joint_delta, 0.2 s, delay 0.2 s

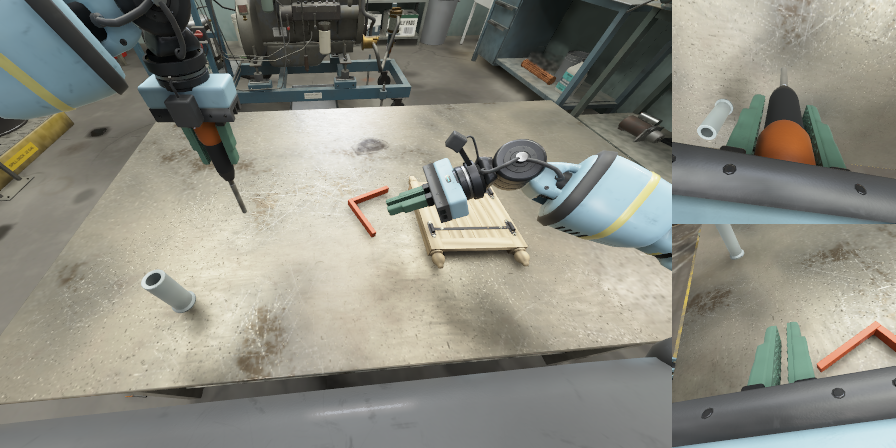R joints 90 58 -67 103 -55 50 -62, 513 -149 915, 8 88 -48, 100 -9 0, 8. L joints 128 30 -82 83 -84 102 50, 567 165 1016, 0 0 -100, -7 -100 0, 37. Torso joints 376. Base. Head -5 52. Camera 200 -6 1271, 61 -5 -79, -9 -100 0

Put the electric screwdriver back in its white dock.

R500500500499500501499501 L501499500498500501499463 B492527500
